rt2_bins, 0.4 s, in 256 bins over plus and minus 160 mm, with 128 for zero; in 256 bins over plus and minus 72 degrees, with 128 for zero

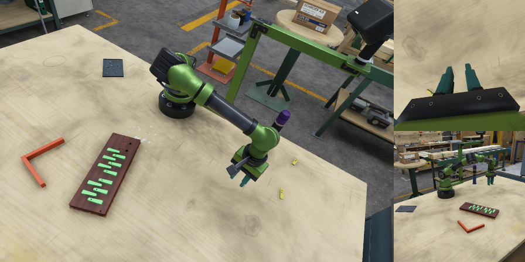R 212 399 835, -1 0 -100, -17 -99 0, 30. Camera 654 378 1460, -62 -24 -74, -53 83 18

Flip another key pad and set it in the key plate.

0 101 195 123 128 128 152 175
